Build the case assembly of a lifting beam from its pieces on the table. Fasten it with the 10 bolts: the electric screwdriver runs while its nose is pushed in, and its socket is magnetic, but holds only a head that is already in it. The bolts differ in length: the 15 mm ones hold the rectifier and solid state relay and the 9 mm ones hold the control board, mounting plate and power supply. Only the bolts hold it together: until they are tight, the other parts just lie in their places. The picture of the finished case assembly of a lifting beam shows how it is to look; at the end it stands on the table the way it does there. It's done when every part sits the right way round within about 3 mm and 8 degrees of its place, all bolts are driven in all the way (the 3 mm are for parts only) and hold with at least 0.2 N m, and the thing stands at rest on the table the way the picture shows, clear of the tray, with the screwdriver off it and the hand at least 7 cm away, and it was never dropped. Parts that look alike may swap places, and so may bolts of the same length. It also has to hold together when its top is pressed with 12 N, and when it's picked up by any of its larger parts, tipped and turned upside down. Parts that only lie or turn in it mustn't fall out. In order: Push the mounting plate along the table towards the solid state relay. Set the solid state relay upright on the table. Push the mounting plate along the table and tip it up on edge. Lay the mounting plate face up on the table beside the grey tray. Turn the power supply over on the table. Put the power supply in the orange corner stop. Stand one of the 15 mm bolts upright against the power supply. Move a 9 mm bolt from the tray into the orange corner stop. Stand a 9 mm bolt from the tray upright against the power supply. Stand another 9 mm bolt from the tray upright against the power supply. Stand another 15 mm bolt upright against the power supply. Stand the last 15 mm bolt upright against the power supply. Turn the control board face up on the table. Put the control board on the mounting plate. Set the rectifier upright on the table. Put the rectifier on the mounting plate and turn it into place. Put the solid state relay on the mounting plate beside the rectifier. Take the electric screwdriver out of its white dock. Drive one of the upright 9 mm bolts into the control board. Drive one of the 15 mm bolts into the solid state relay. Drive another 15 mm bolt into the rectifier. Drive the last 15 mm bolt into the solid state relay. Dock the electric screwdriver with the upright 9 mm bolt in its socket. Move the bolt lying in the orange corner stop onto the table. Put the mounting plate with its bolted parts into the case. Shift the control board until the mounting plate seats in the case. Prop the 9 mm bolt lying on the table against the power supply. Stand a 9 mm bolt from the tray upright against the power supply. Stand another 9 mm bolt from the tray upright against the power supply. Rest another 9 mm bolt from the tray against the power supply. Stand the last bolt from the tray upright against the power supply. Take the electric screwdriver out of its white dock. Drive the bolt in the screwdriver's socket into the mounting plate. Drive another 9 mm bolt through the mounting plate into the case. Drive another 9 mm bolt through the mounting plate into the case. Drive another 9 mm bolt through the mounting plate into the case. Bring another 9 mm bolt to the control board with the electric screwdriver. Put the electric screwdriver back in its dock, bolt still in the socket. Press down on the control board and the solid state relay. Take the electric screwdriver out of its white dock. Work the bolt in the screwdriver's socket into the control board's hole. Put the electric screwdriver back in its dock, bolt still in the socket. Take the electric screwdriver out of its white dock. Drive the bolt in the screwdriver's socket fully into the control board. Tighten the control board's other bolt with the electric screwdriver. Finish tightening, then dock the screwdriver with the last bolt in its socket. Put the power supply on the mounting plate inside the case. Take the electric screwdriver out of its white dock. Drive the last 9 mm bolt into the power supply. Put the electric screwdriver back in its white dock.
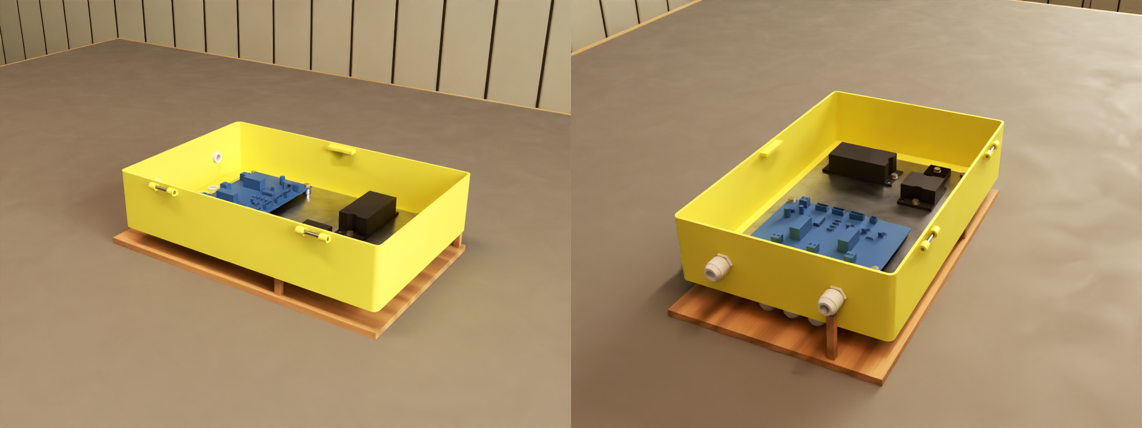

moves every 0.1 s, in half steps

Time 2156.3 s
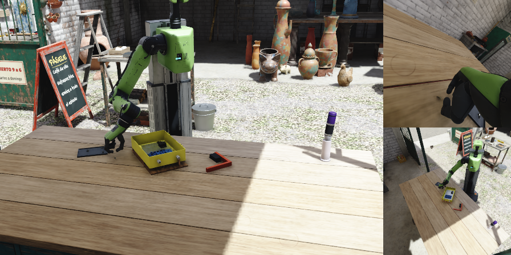C521 R401698686497600499413496451005t517533608i518562610m506543575r490540566e396654768

Rt500468517i503535516m498530544
Rt499464511i504534508m498553543
Rt498471502i506521501m501554524
Rt498484498i504510498m503535506
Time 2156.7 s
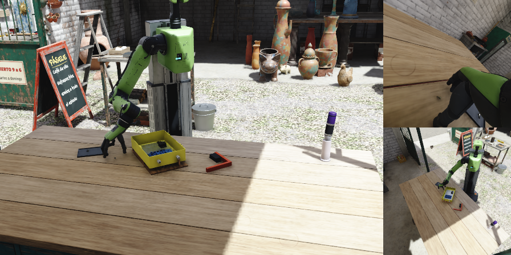C521 R401698686497600499413496451087t517494625i521601626m504591626r490540566e396654768

Ri503505498m502515499
hold
Ri501504499
hold
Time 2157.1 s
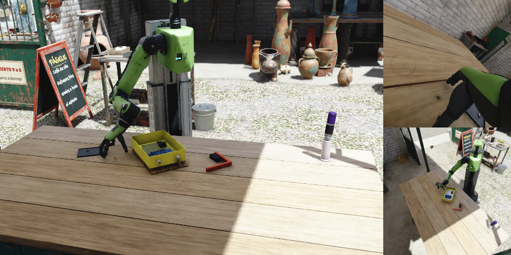C521 R401698686497600499413496451096t515488623i523602625m506606625r490540566e396654768

hold
hold
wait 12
R500490500501500502500
R500478500
